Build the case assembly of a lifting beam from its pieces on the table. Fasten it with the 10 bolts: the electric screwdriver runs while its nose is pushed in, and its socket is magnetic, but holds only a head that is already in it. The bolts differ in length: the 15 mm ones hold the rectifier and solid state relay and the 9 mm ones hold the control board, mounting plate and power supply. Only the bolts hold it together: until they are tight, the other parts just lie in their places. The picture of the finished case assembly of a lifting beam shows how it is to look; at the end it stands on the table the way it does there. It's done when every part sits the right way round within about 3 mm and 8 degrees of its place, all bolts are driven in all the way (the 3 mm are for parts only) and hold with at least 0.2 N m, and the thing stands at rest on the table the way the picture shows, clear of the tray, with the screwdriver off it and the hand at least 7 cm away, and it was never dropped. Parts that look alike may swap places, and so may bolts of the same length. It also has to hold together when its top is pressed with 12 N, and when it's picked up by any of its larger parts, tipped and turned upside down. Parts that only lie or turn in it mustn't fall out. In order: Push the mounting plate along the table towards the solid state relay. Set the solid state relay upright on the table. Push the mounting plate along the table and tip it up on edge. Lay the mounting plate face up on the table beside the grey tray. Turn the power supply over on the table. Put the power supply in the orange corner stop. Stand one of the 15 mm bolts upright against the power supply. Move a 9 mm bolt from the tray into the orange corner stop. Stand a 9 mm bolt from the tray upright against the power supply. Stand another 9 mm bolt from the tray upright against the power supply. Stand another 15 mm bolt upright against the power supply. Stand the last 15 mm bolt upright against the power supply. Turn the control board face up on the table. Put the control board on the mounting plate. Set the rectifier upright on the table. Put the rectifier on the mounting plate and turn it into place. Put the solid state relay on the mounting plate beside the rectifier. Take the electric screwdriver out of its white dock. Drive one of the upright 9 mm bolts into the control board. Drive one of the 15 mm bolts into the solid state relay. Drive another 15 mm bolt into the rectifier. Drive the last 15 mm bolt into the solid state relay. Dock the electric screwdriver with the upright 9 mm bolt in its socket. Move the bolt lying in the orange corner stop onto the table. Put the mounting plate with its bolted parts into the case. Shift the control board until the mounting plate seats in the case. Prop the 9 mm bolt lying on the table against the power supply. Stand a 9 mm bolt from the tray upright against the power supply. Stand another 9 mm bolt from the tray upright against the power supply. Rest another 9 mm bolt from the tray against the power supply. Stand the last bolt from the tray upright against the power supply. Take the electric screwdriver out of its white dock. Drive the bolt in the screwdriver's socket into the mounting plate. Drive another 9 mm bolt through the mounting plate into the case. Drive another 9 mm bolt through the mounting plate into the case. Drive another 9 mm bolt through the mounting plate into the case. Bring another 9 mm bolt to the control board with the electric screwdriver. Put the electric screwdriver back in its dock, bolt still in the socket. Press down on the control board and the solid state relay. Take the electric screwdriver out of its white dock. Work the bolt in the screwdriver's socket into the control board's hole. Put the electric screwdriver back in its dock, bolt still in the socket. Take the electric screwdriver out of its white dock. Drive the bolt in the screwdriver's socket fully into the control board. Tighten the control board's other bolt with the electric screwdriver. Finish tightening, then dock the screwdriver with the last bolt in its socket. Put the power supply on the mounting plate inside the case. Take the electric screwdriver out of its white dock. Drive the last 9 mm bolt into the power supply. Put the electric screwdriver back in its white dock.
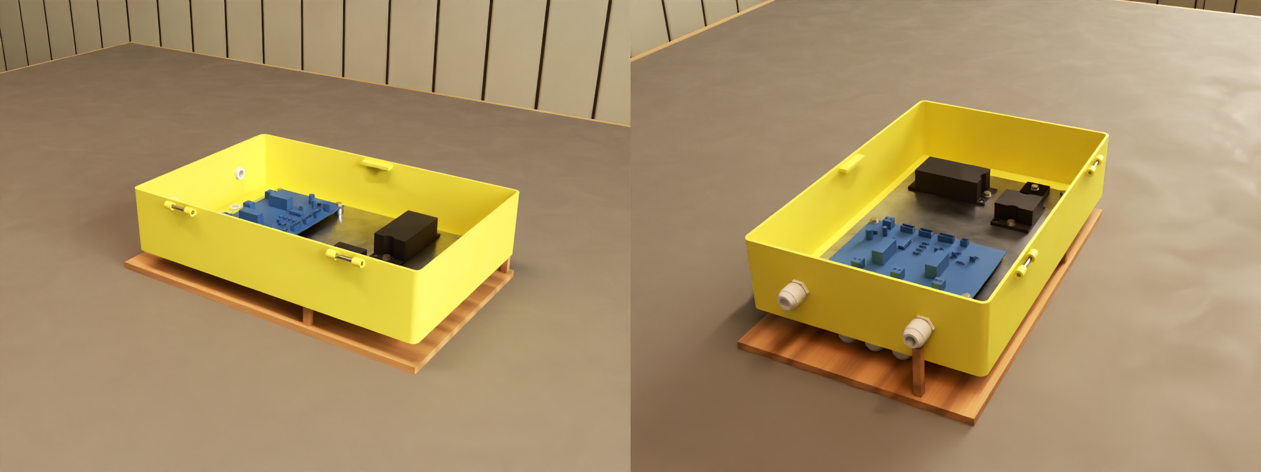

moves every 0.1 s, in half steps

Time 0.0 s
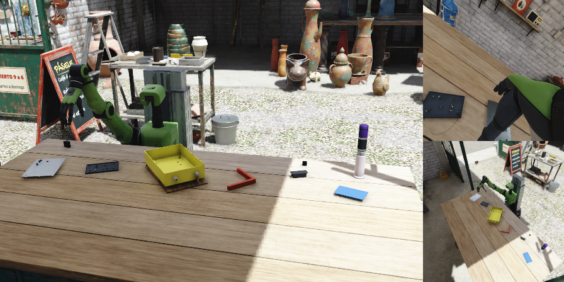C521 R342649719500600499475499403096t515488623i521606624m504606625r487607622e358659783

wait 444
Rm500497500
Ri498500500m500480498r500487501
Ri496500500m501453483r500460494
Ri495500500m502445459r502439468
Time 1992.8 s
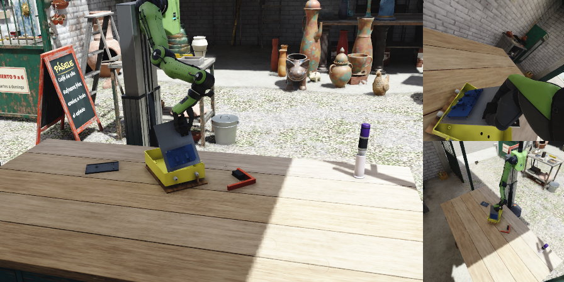C521 R467649675500600504406501467014t516527623i515567626m507545563r490543556e444587739

hold
hold
hold
hold
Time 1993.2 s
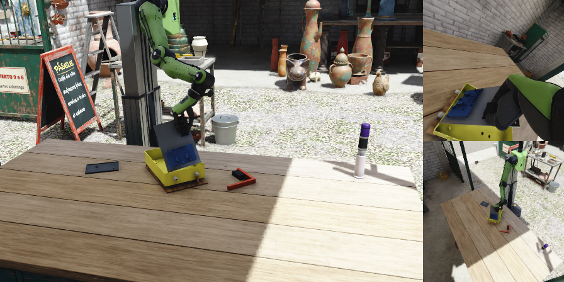C521 R467649675500600504405502468014t516527623i515567626m507545563r490543556e444586739

R497506504e498510501
R497522504e498528501
R499538503e498544501
R500544500498500501500e498552501
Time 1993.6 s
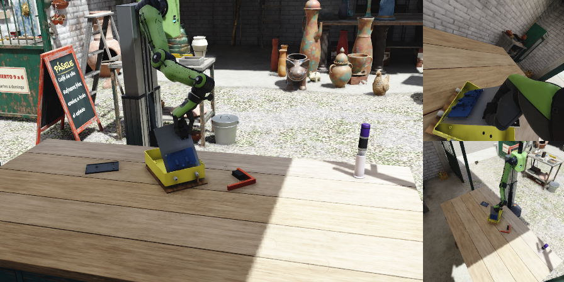C521 R467654676500600504405501468014t516527623i515567626m507545563r490543556e444591739

R500544500e498550501
R499532503e497542499
R497518504
hold
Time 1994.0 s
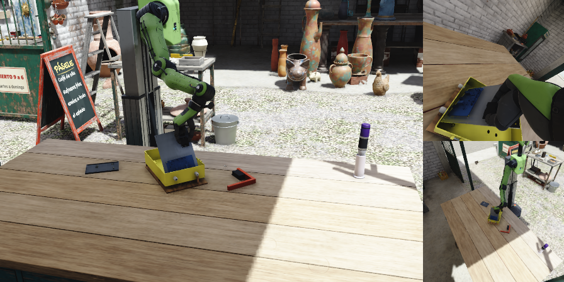C521 R467662676500600504405501468014t515527623i515566625m507545563r490543556e444600739

Ri508460479
hold
Rt506536484
hold
R502498499i508460480
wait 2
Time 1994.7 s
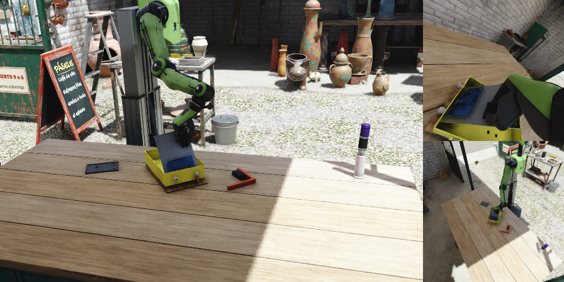C521 R467662676500600503405501468014t515526623i515566625m507545563r490543556e443600739

R502502499496500500500
R502504499493500499500
R500508500490500498500
R500510500488500499500
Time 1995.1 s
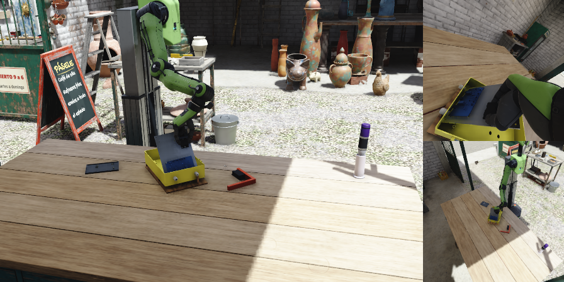C521 R467663676501600498406501467014t515526623i515566625m507545563r490543556e442601740

R500512500485500496500e480518509
R500514504488500497500t507537484i508461480
R496516515496502500500
R493524528500502504500t508538483
